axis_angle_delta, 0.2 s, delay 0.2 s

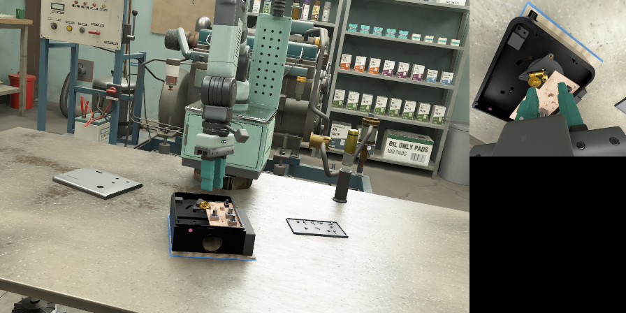R 409 50 118, 8 7 -99, -91 41 -4, 30. Camera 1536 284 501, -95 -16 -26, -20 97 14

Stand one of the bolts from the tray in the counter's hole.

position: -3.5 8.2 1.3; rotation: 0.37 -0.92 -0.15 14.6; gripper: 2.2
